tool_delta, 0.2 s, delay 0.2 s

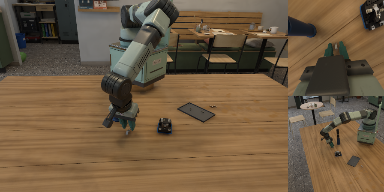R -47 475 680, 14 92 36, 94 -1 -34, 24. Camera 508, 1 45 89, 100 -3 0

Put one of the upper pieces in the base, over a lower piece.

R499499503500500500500
